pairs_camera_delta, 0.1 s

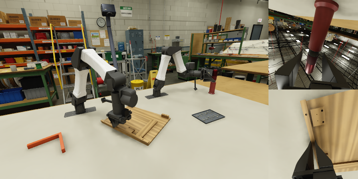R -102 183 634, 4 94 33, 60 -29 75, 10. L 637 -78 1000, 88 11 -46, 47 -30 83, 62. Camera 1161, -5 -94 -33

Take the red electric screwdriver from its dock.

R: position x=+0 y=+1 z=+1 grip=-5 | L: position x=+4 y=+1 z=-2 rotation rx=+0.0 ry=+0.0 rz=+0.0
